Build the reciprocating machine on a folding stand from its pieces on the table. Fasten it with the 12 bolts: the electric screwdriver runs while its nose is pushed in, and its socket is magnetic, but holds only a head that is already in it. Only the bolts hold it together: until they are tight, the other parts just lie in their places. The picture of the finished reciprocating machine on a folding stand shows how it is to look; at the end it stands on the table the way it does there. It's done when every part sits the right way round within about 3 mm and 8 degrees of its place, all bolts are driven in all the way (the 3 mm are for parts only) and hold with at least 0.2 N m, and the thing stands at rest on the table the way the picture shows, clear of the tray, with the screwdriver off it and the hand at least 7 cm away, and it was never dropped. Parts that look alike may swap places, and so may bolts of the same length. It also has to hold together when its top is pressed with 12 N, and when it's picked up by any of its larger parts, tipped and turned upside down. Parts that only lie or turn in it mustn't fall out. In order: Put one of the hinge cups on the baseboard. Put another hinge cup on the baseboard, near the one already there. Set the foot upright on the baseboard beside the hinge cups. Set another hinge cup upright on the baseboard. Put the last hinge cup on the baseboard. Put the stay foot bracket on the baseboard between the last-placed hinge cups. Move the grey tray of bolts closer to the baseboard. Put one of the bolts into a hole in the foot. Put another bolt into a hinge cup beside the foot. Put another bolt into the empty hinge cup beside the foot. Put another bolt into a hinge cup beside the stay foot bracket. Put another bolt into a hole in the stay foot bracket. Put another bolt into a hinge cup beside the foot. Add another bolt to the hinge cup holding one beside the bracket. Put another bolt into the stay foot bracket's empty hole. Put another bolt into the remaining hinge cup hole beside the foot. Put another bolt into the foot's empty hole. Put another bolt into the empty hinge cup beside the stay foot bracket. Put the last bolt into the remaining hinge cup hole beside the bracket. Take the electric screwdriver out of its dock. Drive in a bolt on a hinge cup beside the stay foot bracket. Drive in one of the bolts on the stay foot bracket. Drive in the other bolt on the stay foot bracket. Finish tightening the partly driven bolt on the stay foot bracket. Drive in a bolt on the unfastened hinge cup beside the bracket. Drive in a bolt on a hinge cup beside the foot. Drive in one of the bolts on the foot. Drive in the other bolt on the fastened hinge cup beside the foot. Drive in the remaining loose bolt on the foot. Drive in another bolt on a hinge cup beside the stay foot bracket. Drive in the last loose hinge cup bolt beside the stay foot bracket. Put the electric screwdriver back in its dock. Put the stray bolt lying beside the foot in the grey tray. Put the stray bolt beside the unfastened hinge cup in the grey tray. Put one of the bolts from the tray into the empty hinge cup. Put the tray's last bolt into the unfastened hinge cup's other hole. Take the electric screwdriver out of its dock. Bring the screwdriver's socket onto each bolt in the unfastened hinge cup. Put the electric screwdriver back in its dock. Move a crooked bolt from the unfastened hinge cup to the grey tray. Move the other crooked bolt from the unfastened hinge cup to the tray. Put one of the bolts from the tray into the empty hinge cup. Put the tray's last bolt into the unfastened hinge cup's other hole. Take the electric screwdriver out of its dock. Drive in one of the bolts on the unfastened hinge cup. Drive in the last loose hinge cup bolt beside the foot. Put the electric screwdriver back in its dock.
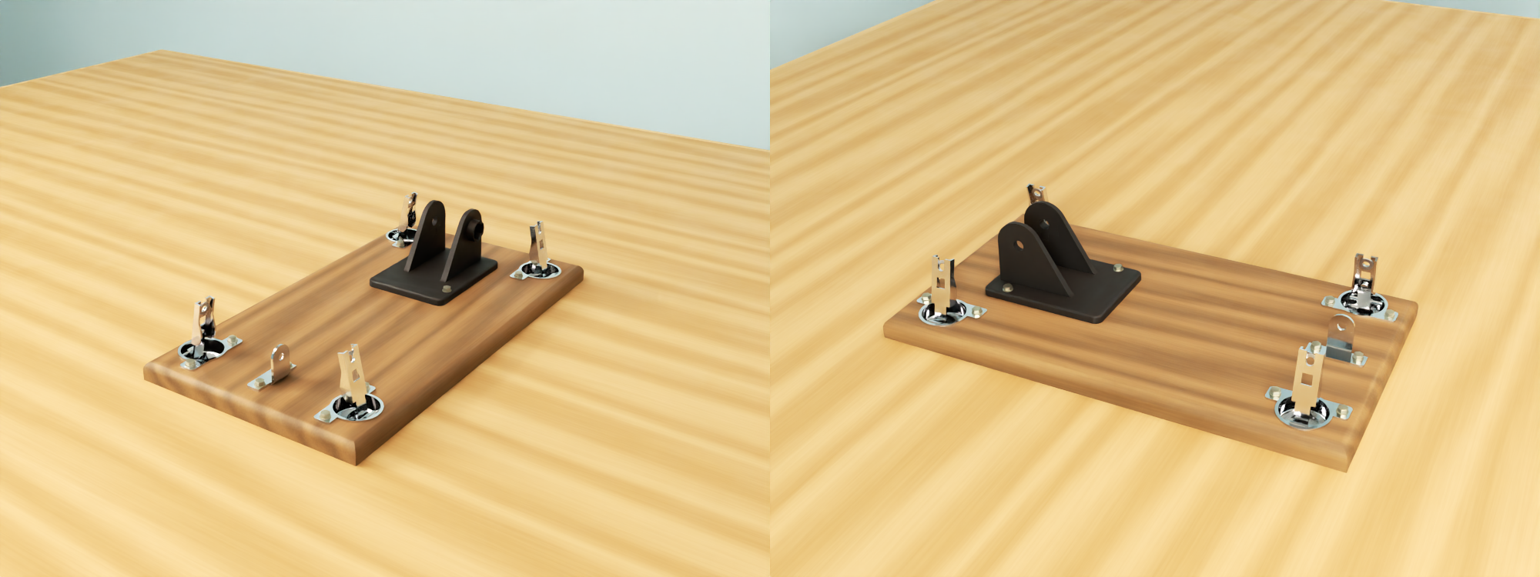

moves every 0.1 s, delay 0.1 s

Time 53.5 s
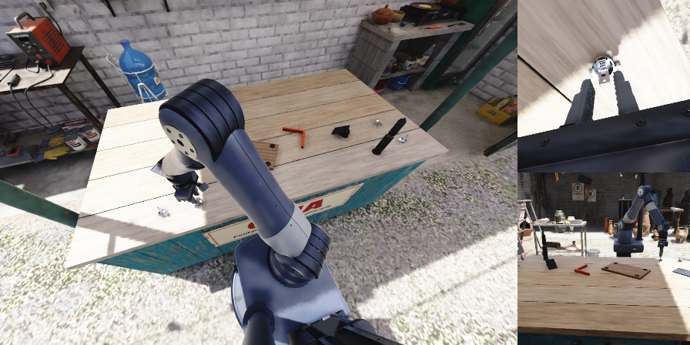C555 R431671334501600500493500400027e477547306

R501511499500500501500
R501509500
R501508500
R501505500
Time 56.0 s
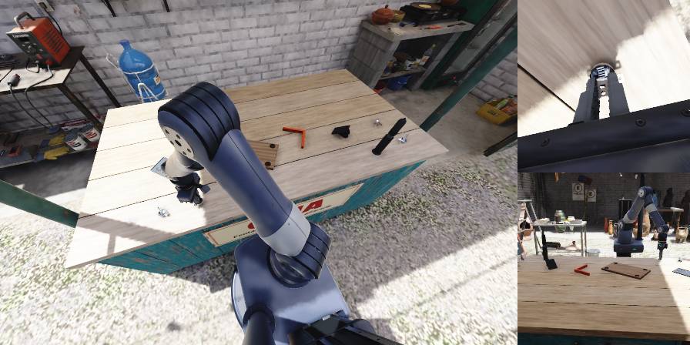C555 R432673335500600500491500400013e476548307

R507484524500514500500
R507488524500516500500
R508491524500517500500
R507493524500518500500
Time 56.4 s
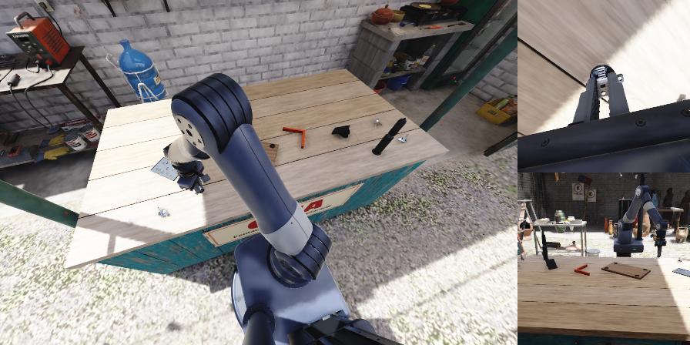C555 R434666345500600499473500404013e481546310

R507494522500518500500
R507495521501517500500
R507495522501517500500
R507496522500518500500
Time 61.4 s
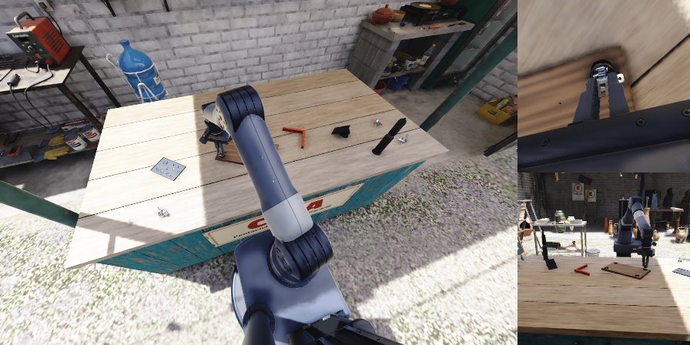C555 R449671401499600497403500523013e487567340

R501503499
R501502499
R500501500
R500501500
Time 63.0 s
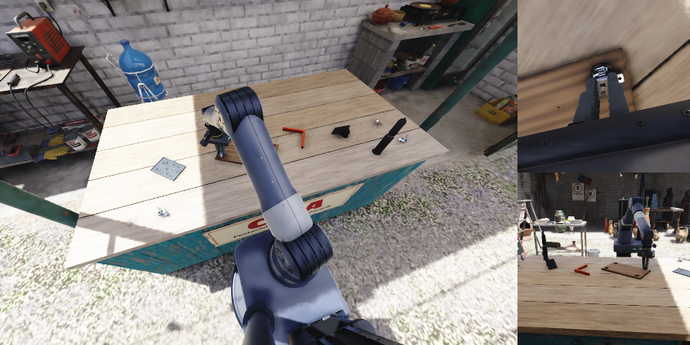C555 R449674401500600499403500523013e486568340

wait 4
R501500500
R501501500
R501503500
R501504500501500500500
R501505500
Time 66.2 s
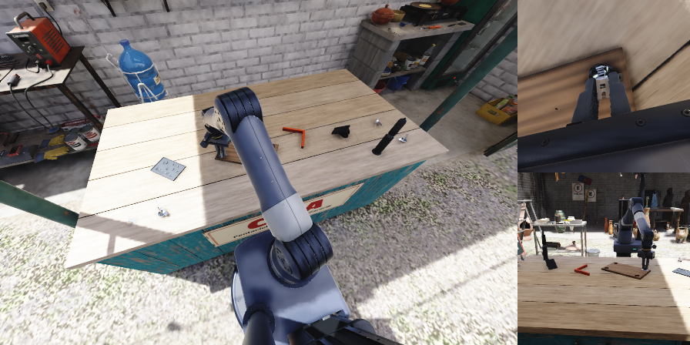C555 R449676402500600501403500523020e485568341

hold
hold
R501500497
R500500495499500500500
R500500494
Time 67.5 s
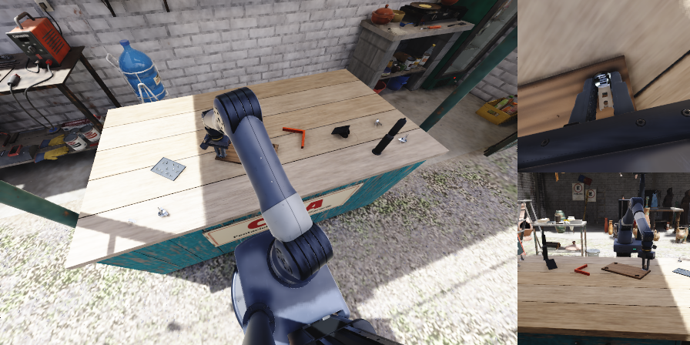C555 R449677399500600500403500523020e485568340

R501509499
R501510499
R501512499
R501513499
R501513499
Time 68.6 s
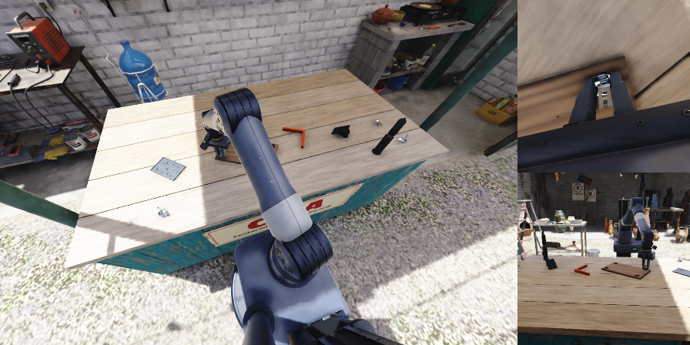C555 R449677400500600500403500523020e485569341

hold
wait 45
R502501498
R502500498
hold
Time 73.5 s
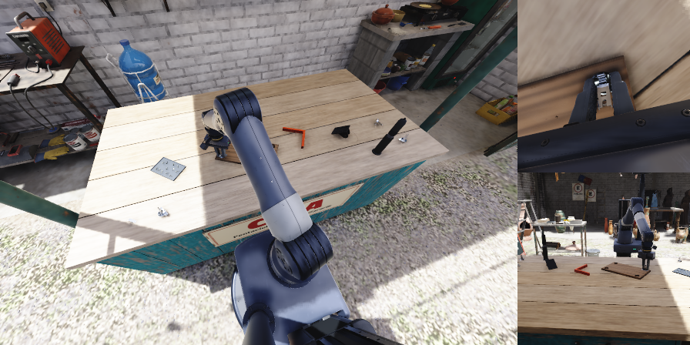C555 R449677399499600500403500523020e485569341

R501498498
R501496498
R501493499
R501491500
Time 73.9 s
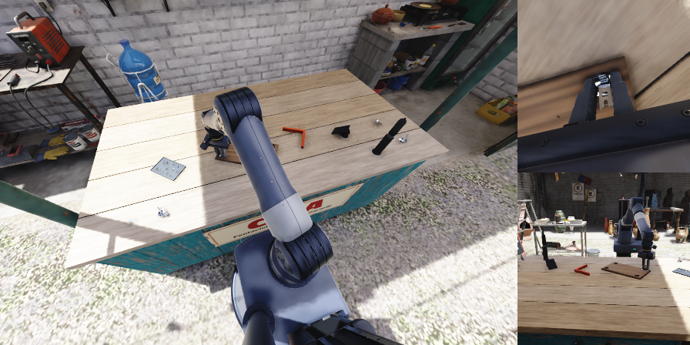C555 R449676399500600500403500523020e485568340

R501489500
R501486499
R501484499
R500482499
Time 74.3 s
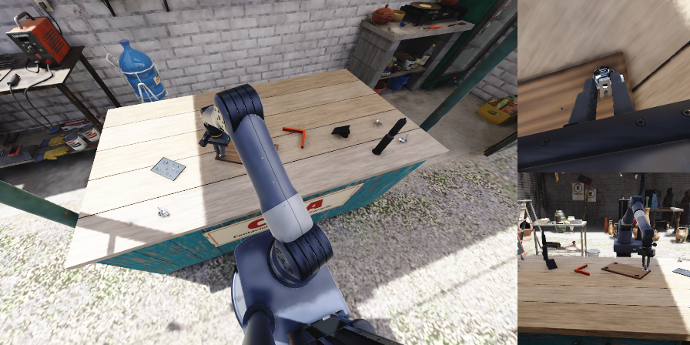C555 R449671399500600500403500523020e486566339

R500480499
R499478496500499500500
R493477488500496500500
R487480480500492500500
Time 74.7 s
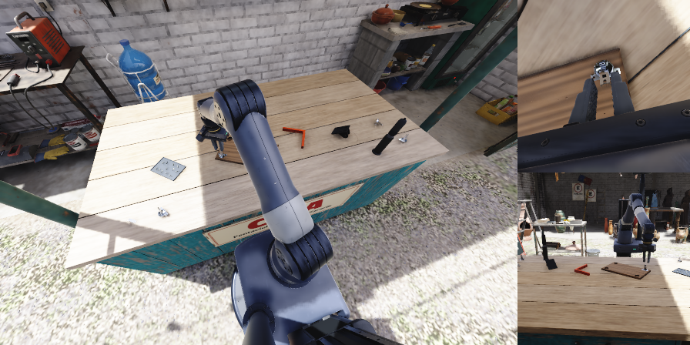C555 R448663398500600500402500522020e487562336

R484485477500487500500
R486491477500483500500
R486494478500481500500
R487495480500481500534
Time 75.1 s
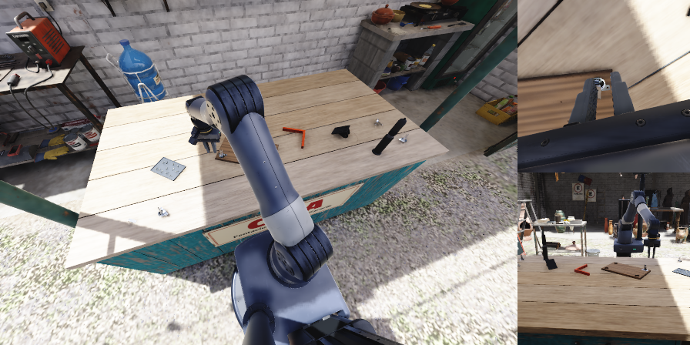C555 R442657388500600500400500501020e486556330

R488497481500481500500
R489497482500482500500
R489497482500482500500
R489498483500482500500
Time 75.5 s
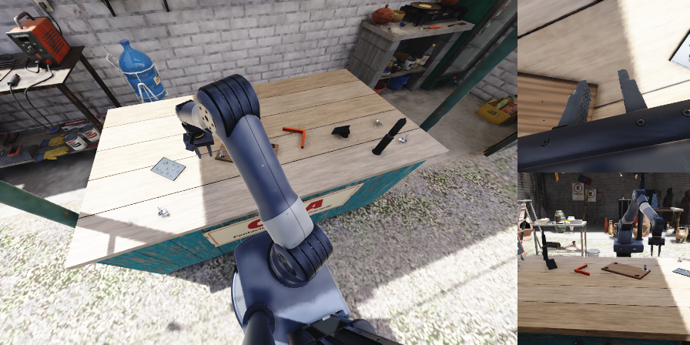C555 R436656380500600500404500473043e484554325

R489498483500481500500
R490498483500481500500
R490498483500481500500
R489499483500482500500
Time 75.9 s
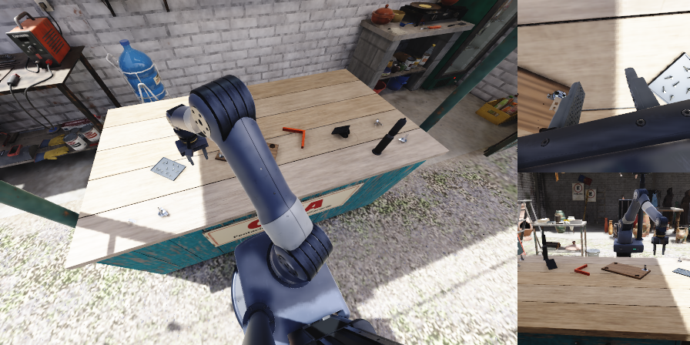C555 R431656373500600500416500446054e482552321

R489499483500482500500
R490499483500482500500
R490499483500481500500
R489500483500481500500
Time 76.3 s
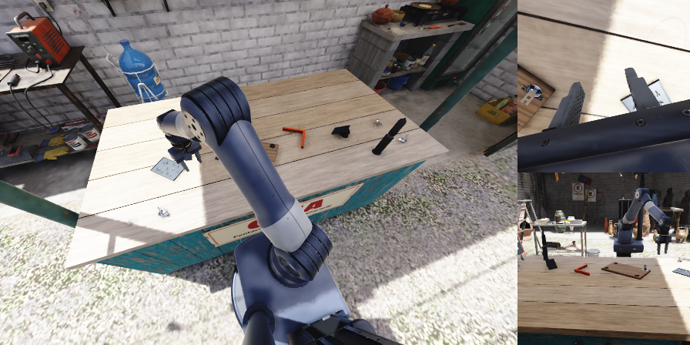C555 R426655365500600500434500425054e479552318

R489500483500481500500
R489500484500481500500
R490499484500482500500
R490500484500482500500
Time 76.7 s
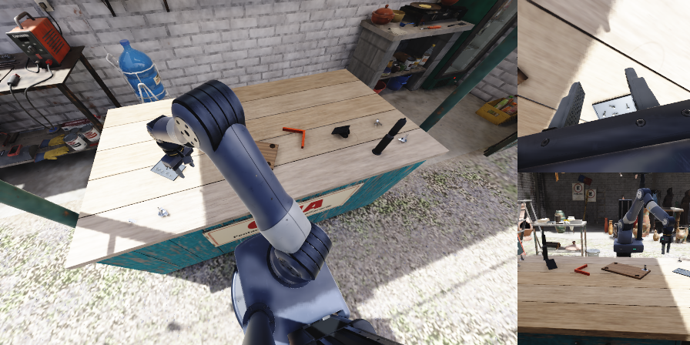C555 R420656358500600500458501409054e477551314

R490500484500482500500
R490500484500481500500
R490500483500481500500
R490501483500482500500
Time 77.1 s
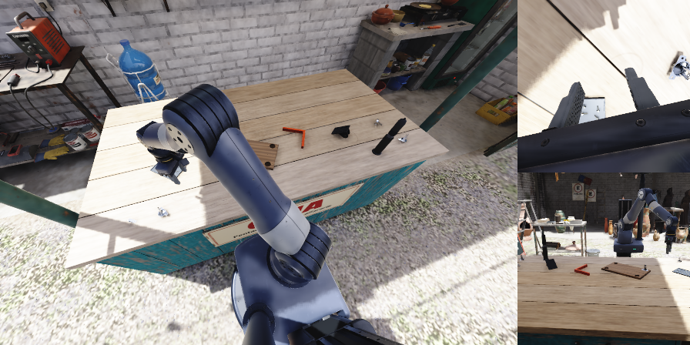C555 R416656351501600501486501401054e474551311

R490501484500482500500
R490501484500482500500
R490501483499481500500
R490501483499481500500
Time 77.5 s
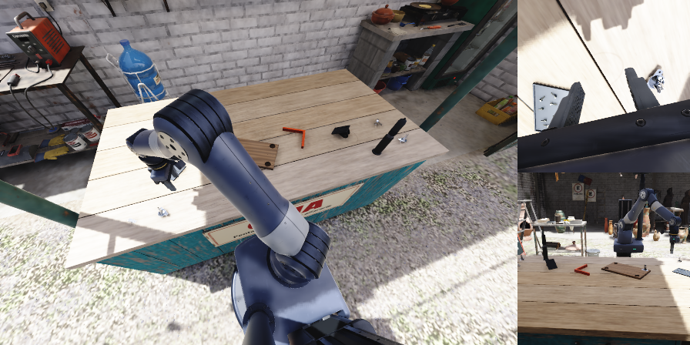C555 R411657344501600501513500401054e472552308

R489501483500481501500
R489502483500482501500
R490502483500482500500
R490503483500482500500
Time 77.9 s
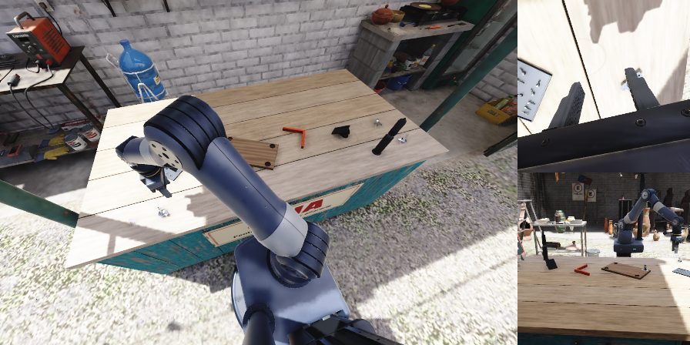C555 R406658337500600500541500409054e469552305

R489503483500482500500
R489504483500482500500
R489505482500483500500
R490506483500484501500
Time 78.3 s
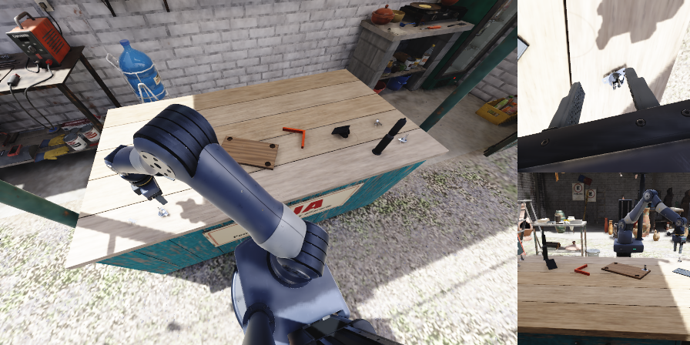C555 R401660330500600500564500424054e466554302

R490506485500487501500
R492507487500490500500
R494509490500494500500
R497509494
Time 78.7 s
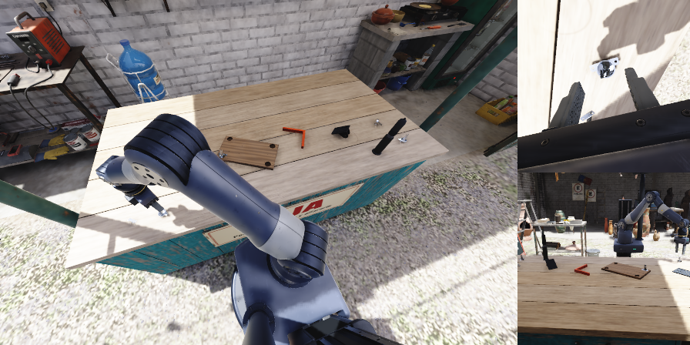C555 R397663323500600500577500437054e462556299

hold
hold
hold
hold
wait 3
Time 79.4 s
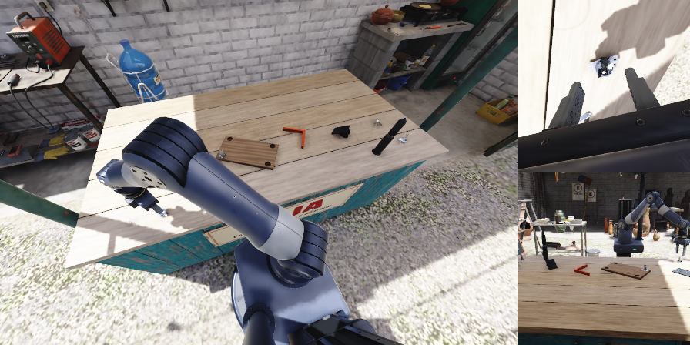C555 R396665322500600500578500437054e461558299

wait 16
R501500499500500500472
R501505500
R500512500
R500515500
R501513500
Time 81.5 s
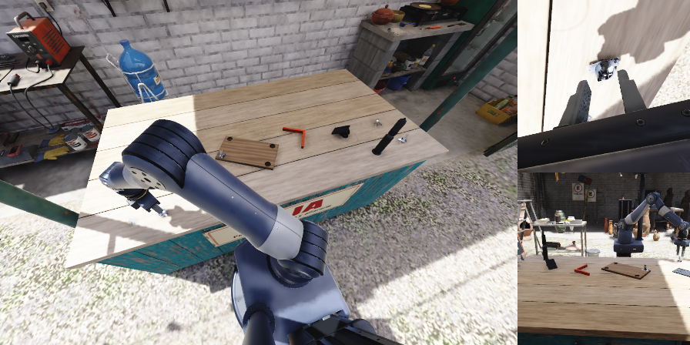C555 R396669322500600500578500437032e460559299

R501512500
R501511500
R500509500
R501507500
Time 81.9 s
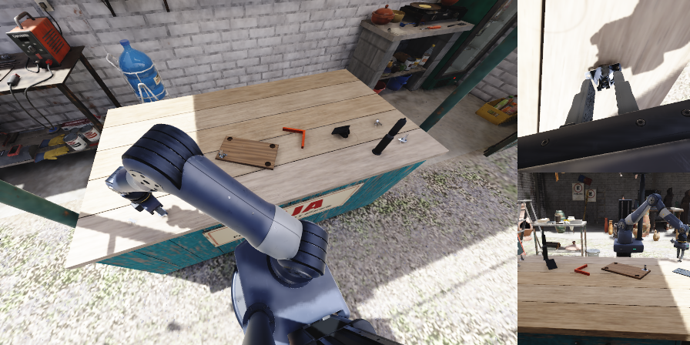C555 R396674322500600500578500437026e458562300

R501505500
R501503500
R501501500
hold
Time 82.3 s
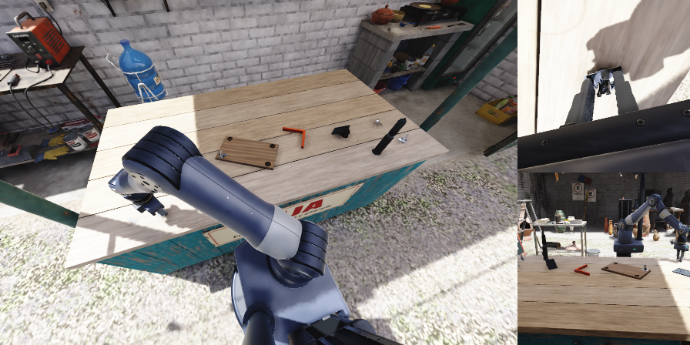C555 R396677323500600500578500437026e457563301

R501499500500500500474
hold
hold
hold
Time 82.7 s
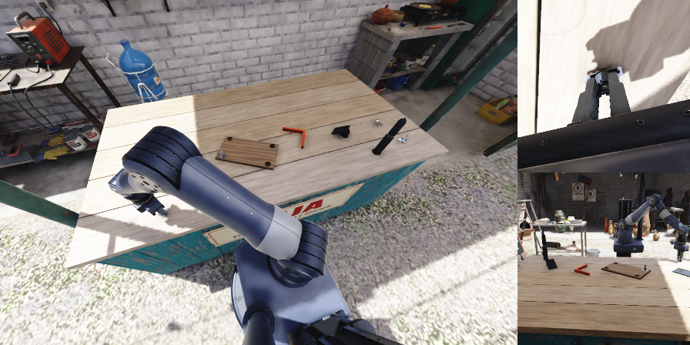C555 R396677323500600500578500437014e457563301

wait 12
R502495501
R503489504
R508484512500502501500
R513483521500505500500
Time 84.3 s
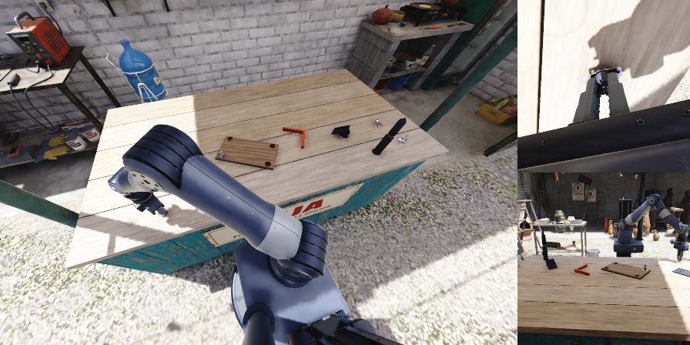C555 R396675323500600500578500437013e458562301

R516484527500510500500
R517487529500515500500
R518489530500518500500
R518491529500519500500
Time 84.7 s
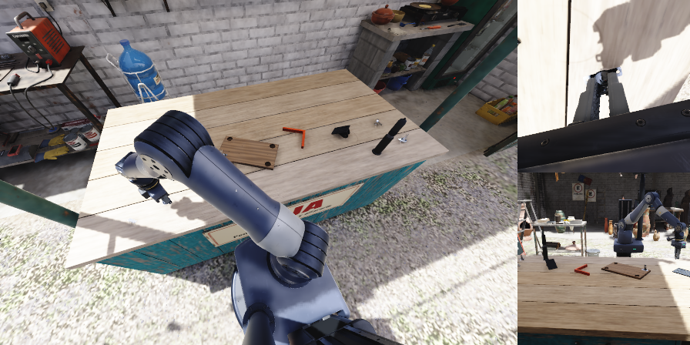C555 R402668334500600500568500426013e463558305

R517493526500519500500
R516494525500519500500
R516495525500519500500
R516495524500519500500
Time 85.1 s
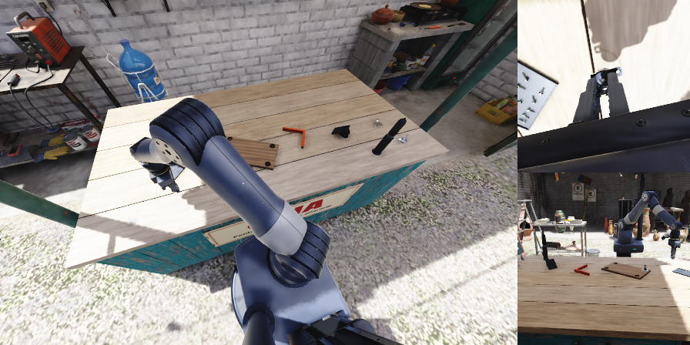C555 R409665346500600500544500410013e468556311

R515495523501518500500
R515496523501518500500
R515497522500518500500
R514497522500518500500
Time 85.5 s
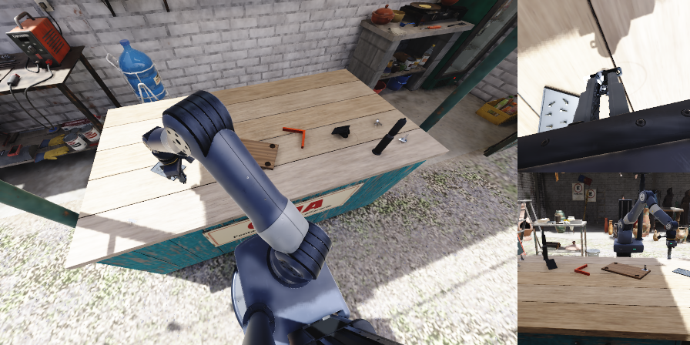C555 R416664357500600501517501401013e472556315

R514497523500519500500
R514497523500519500500
R514498523500519500500
R514498522500518500500
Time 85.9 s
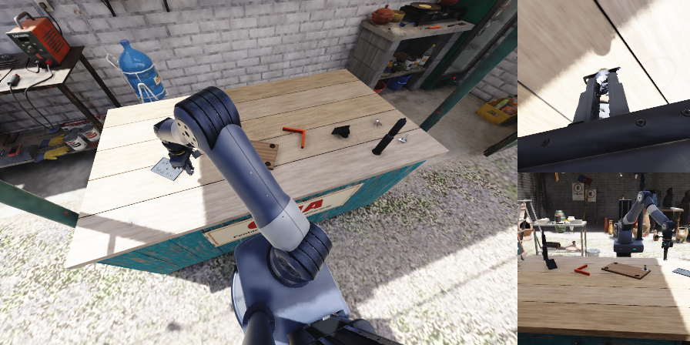C555 R421663367500600500488500401013e474557320

R514497522500518500500
R514498521500518500500
R514499521500518500500
R514499522500519500500
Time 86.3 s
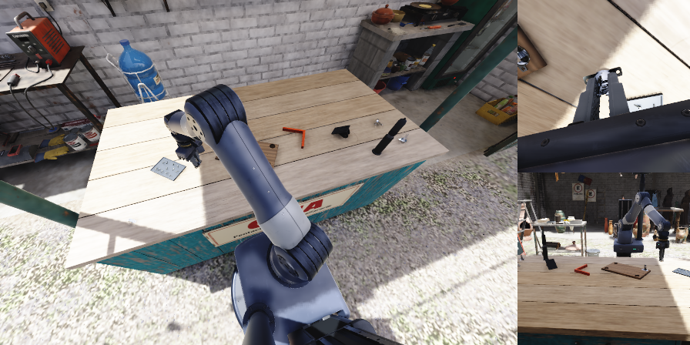C555 R427662376500600500461500408013e477559325

R514498522500519500500
R513498521500518500500
R513499521501518500500
R514499522501519500500
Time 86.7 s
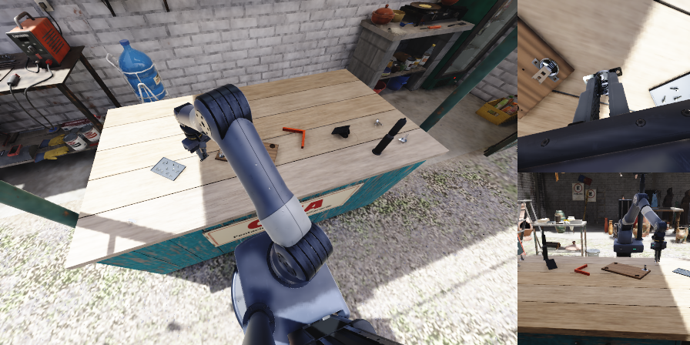C555 R432662386500600499436500423013e480561330

R514499522500518501500
R514500522500518501500
R514500521500518500500
R513500522500519500500
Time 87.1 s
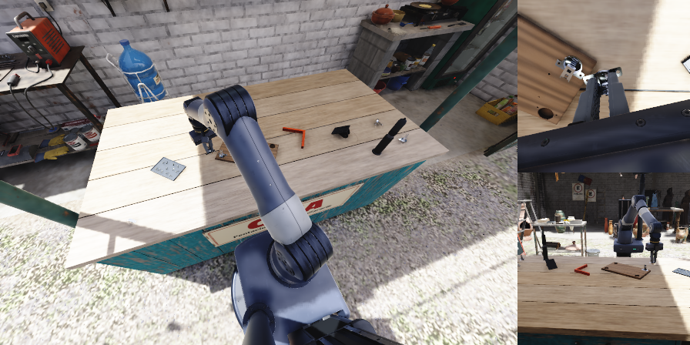C555 R438662396500600500417500444013e482564335

R513501522500519500500
R513501522500519500500
R514501522501518500500
R514501523501519500500
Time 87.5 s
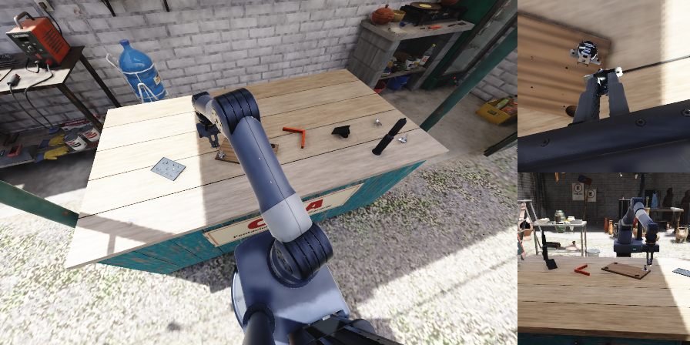C555 R443663406500600499405500470013e484569341

R514502523500519500500
R514503524500518501500
R514504524500518501500
R513505523500516500500
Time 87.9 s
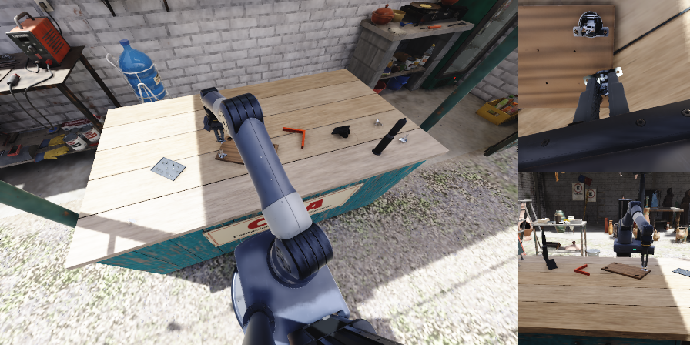C555 R449664417500600499400500498013e487576346

R513506522500514500500
R512507521501512500500
R510508516501508500500
R507509510
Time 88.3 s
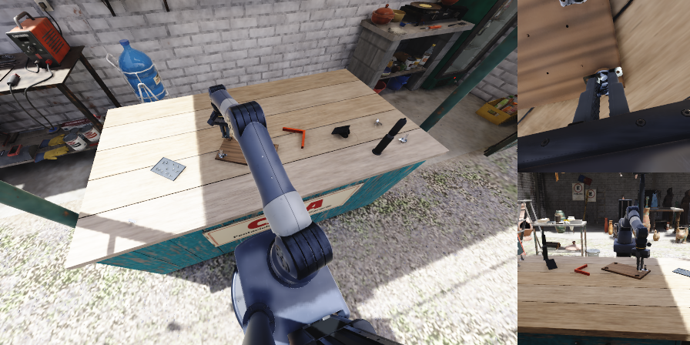C555 R454667427500600499402500520013e489585352

R504507505
hold
hold
hold
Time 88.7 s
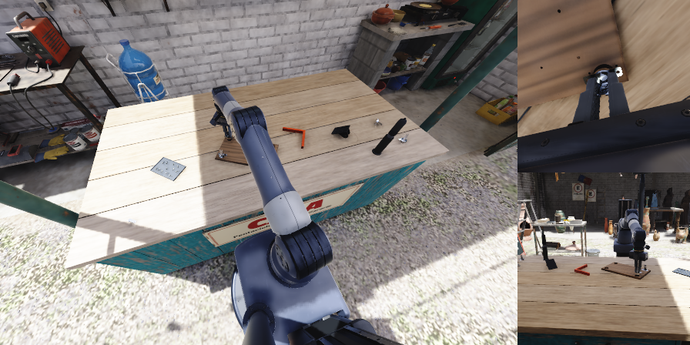C555 R456670430500600500403500523013e490589354

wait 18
R501500499
R501502499502500500500
R500504500503500499500
R500504500503501499500
R501504500
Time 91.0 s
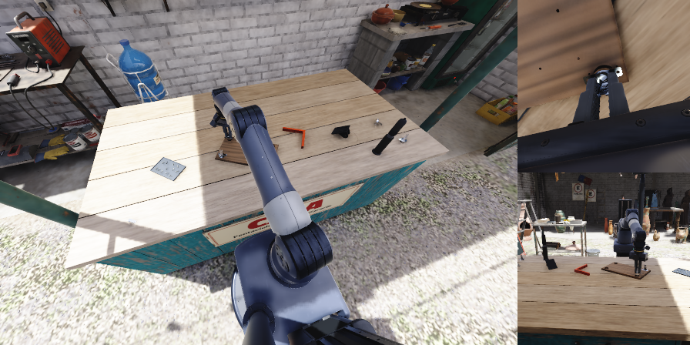C555 R456671430500600502403500523013e489588354

R501502500
R501502499
hold
R501500499
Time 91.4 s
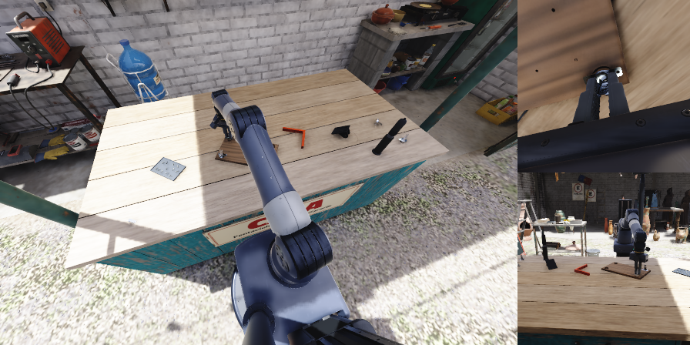C555 R456673430501600503403500524013e489588354

R501501499499500501500
R501501499498500501500
R501501499498500500500
R500501500498500500500
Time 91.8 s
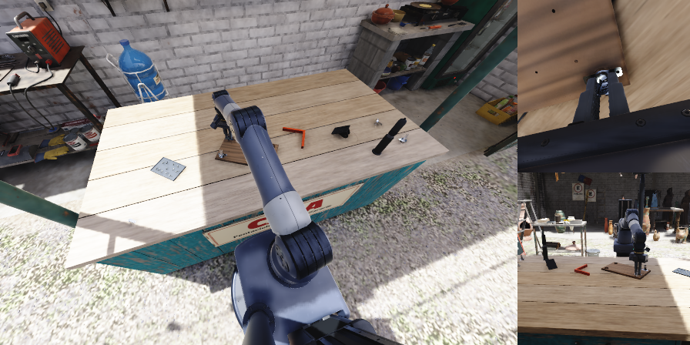C555 R456674430500600502403500524013e490589354

R500501499498500501500
R501501499498500501500
R501501499
R501502499
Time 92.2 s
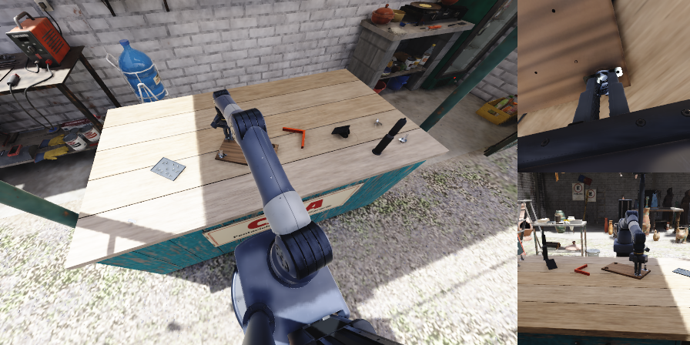C555 R456674430500600499403500523013e490592355

hold
R501501499
R501501499499500500500
R501501499
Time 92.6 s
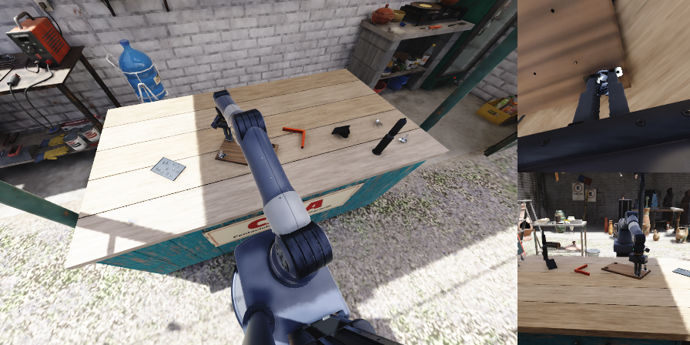C555 R456675430500600499403500523013e490593355

R501501499
hold
R500501499
hold
hold
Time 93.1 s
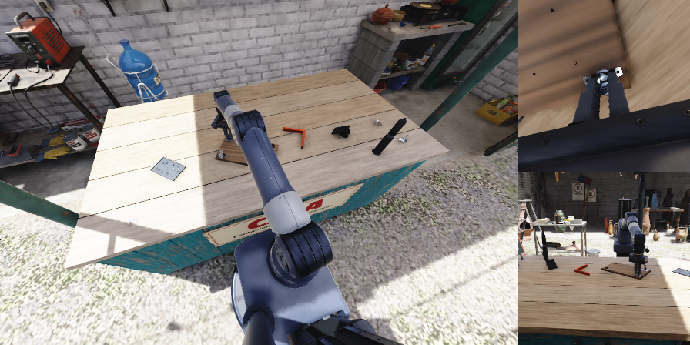C555 R456676430500600498403500524013e490594356

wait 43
R501501499499500501515
R501501499499500501510
hold
R500499499
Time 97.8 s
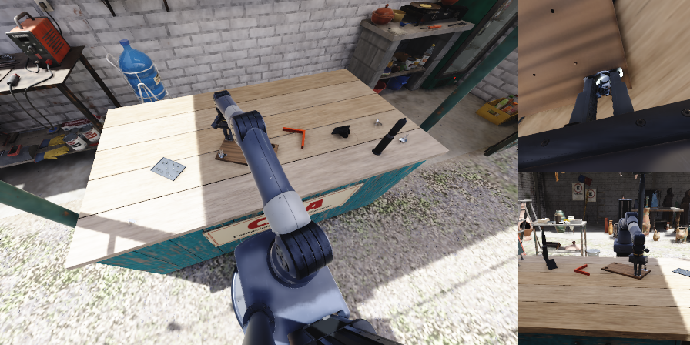C555 R456676430499600497403500524023e490594356

hold
R500498499
R501496500
R501494500
R501493499
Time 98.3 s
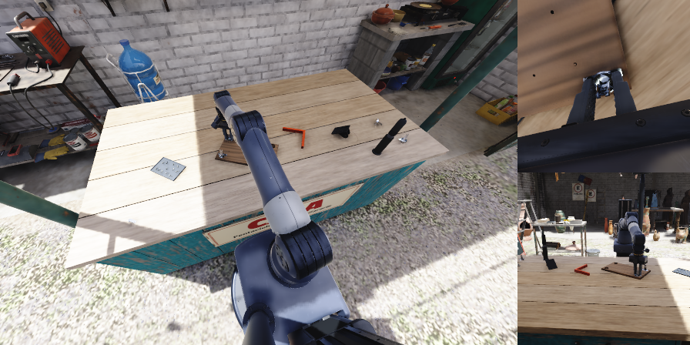C555 R456675430499600497403500523023e490594356

R501491499
R501488499
R501486500
R501483500
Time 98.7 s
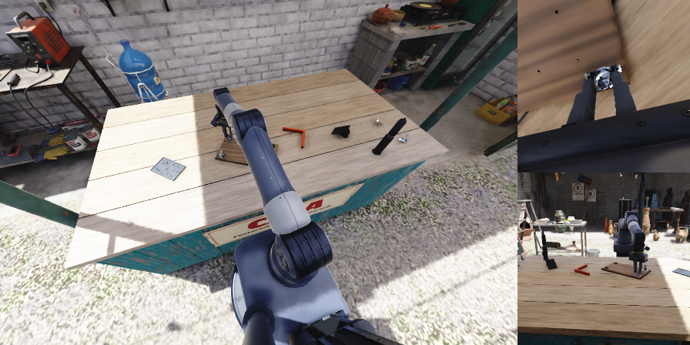C555 R456672430499600497403500523023e490592355

R501481499
R501478499
R509479499500501500500
R523479498500503500500
